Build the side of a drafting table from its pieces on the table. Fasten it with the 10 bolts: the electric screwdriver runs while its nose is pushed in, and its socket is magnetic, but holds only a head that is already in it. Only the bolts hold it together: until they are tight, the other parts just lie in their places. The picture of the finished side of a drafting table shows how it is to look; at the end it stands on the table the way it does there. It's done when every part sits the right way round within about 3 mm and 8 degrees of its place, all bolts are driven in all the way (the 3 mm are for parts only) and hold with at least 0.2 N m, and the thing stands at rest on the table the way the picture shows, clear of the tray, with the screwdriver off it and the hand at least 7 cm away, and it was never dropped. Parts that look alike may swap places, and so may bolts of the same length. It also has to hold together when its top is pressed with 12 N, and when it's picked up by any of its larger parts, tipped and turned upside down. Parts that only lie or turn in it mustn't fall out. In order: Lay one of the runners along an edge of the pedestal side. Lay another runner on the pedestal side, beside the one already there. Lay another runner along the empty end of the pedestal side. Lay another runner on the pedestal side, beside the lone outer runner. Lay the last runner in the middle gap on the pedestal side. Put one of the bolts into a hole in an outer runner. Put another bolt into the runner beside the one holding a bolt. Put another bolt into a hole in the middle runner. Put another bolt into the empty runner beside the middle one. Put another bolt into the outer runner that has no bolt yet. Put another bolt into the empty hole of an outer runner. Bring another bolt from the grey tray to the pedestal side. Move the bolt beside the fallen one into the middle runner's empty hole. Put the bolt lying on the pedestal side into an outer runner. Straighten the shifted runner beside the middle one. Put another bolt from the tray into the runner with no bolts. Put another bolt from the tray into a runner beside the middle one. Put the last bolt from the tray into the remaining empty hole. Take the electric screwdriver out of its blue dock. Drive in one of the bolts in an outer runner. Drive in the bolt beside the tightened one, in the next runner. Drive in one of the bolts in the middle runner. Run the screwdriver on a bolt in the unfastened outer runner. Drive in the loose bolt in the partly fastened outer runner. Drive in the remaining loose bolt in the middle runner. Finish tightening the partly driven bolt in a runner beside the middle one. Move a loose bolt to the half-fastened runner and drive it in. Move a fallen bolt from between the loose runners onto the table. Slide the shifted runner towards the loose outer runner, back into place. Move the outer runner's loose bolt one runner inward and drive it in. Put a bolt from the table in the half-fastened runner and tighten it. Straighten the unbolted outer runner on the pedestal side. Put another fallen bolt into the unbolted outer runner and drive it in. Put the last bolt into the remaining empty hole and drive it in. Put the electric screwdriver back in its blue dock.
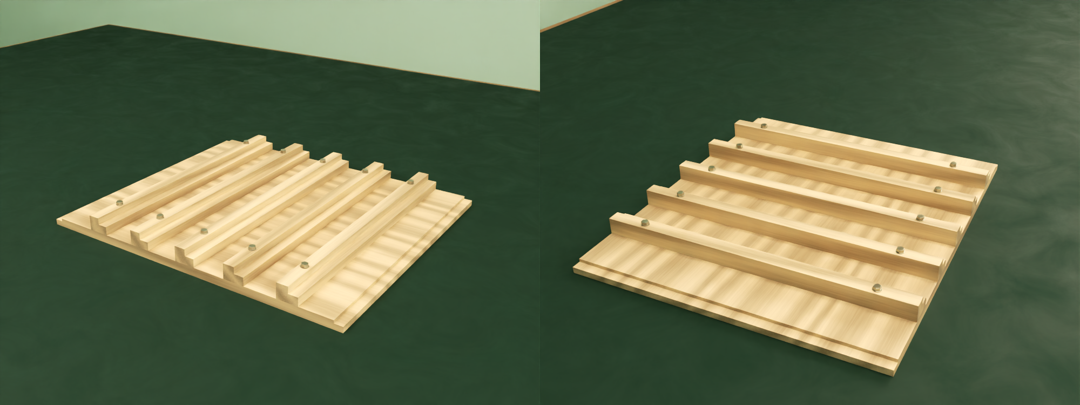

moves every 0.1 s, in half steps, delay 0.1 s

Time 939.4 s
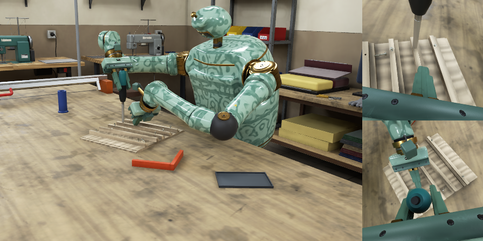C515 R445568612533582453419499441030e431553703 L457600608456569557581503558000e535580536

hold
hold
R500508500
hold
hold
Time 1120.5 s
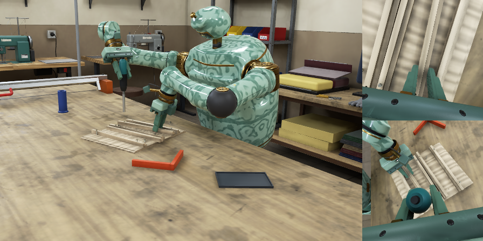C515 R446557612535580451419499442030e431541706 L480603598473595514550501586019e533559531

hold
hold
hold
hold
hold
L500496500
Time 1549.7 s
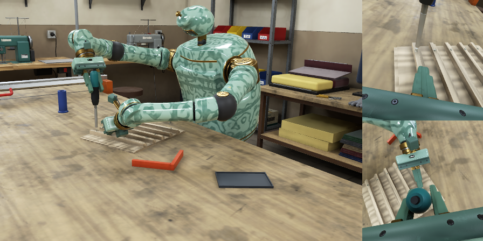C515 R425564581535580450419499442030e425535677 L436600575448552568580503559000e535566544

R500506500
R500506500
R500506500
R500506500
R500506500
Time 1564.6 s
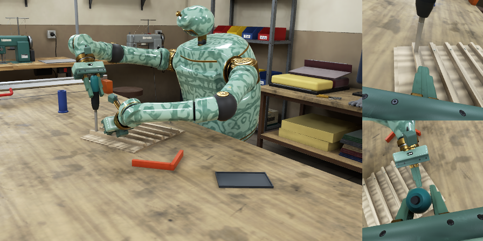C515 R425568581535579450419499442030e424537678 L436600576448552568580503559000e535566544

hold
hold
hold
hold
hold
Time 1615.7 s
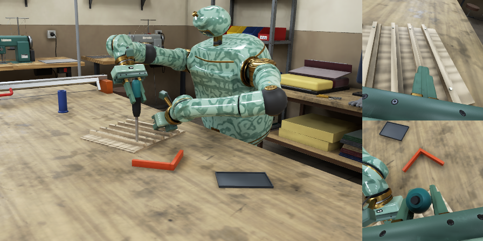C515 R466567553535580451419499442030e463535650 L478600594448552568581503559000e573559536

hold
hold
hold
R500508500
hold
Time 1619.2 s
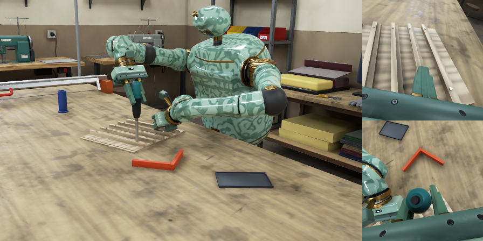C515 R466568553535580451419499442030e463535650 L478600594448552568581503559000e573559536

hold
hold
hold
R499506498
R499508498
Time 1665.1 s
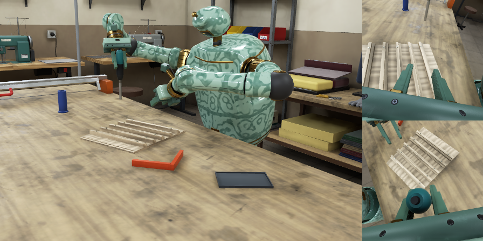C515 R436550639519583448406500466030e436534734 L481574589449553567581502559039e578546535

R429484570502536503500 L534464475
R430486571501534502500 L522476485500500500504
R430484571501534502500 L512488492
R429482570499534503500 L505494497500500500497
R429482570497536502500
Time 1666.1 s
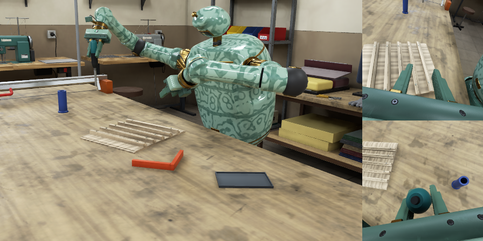C515 R398542677483582445404499528030e446536755 L489566583449553567581502559040e587543536

R467492537496518501500 L503502501
R477494523496512501500
R490494514498506501500
hold
hold
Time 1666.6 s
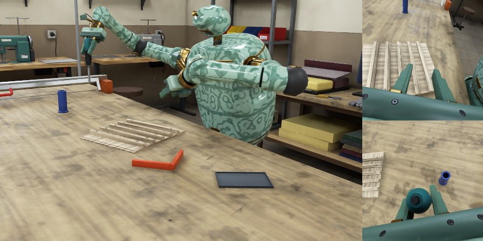C515 R389541686475580445409499541030e448536757 L489566583449553567581502559040e587542536

hold
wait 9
R498498501
R492498498
R482498495
R471498488
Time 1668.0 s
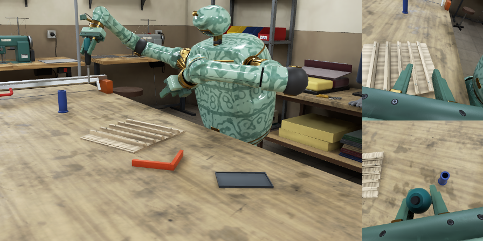C515 R388541685475580446409499541030e447536757 L489566583449553567581502559040e587542536

R458498485
R451498480
R448498480
R448498480
R448498480
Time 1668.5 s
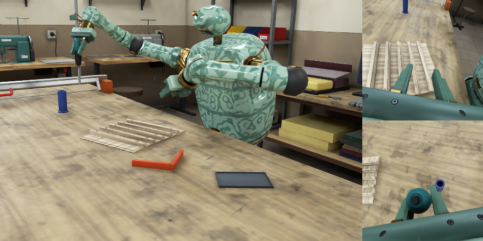C515 R377541681475580446409500541030e442533748 L489566583449553567581502559040e587542536

R448498480
R448500480
R453506481
R462518487
R476536492
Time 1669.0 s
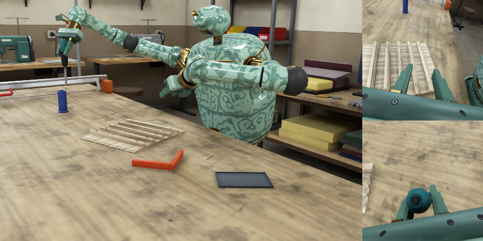C515 R363542676475580446409499541030e437529733 L489566583449553567580502559040e587542536

R486552497
R494564499
R500570500
R502572503
R502566503
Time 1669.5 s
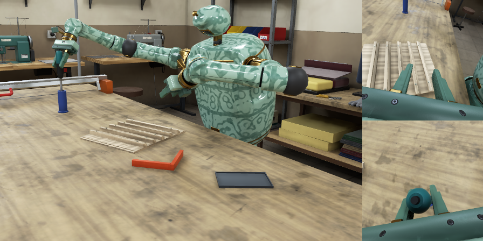C515 R359557674474580446409499541030e436537734 L489566583449553567581502559040e587542536

R504554502
R503540501
R503526501
R502516503
R502508503
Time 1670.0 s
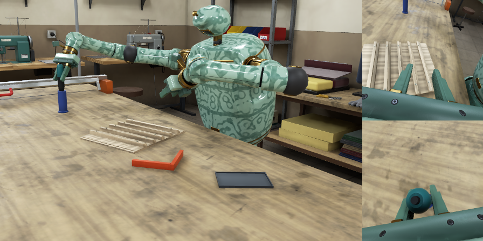C515 R359571674475580446409499541030e436544738 L489566583449553567581502559040e588542536

R501504502
hold
hold
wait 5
R501500502500500500514
R501500502500500500505
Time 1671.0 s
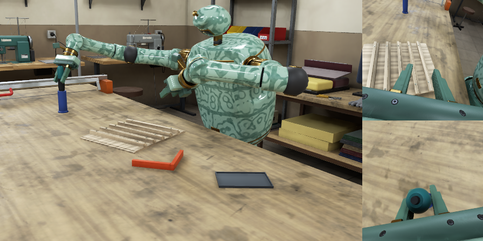C515 R360572674475580445409499541030e437544738 L489566583449553567581502559040e587542536

hold
hold
R502498499501500502516
R501498502
R503492505500500500503
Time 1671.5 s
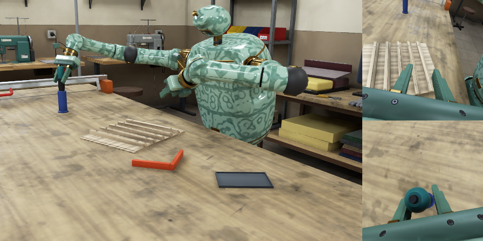C515 R359573674475580446409499541050e437545738 L489566583449553567581502559040e587542536

R507478514
R511462524
R517446537
R521434546
R521432546
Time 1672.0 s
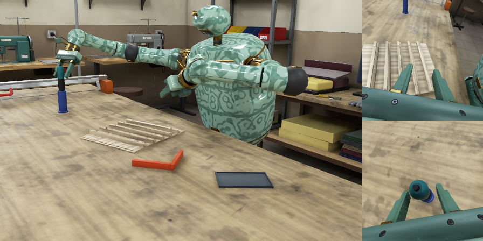C515 R362565679474580446409499541053e438542742 L489566583449553568581502559040e587542536

R518438541500500500505
R516454530
R511470519
R506486508500500500497
hold
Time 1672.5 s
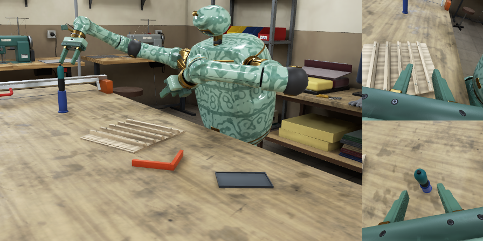C515 R366552688474580446409499541058e441537746 L489566583449553567581502559040e588542536

hold
hold
hold
hold
hold
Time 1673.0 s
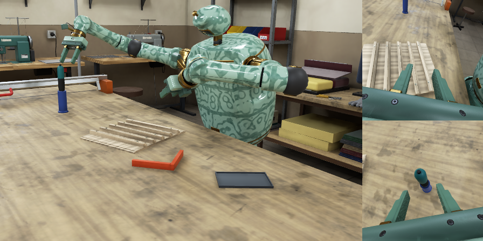C515 R366552689474580446409499541055e441537747 L489566583449553567581502559040e587542536

hold
R501498502
hold
hold
hold
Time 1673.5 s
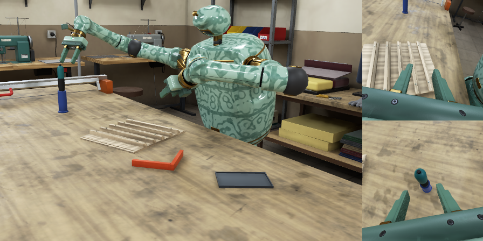C515 R366552689474580446409499541055e441537747 L489566583449553567581502559040e587542536

done
